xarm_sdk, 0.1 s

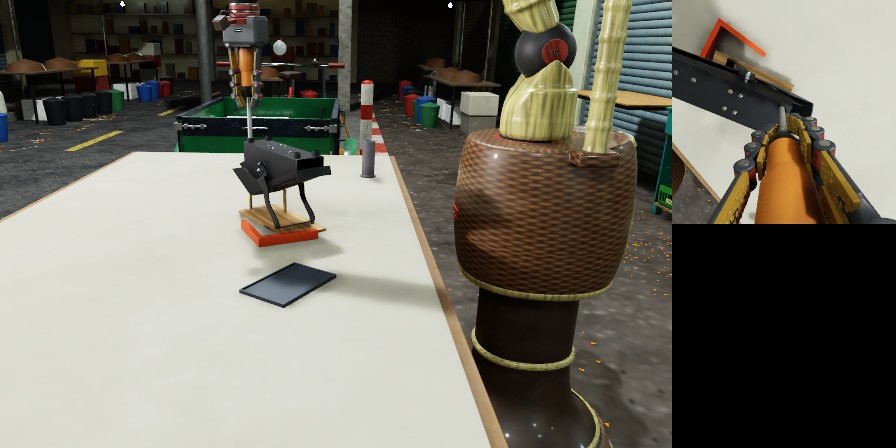R 695 17 271, -1 -2 -100, 91 -42 0, 25. Base. Camera 454 1289 400, 3 -95 -31, -100 -3 1
arm.set_servo_cartesian([694.6, 16.8, 270.6, -179.9, 1.5, 65.1])
arm.set_gripper_position(159)
base.move(0.0, 0.0, 0.0)

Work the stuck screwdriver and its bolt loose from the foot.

arm.set_servo_cartesian([694.6, 16.3, 271.8, -179.3, 1.5, 65.2])
arm.set_gripper_position(42)
base.move(-0.1, 0.0, 0.0)
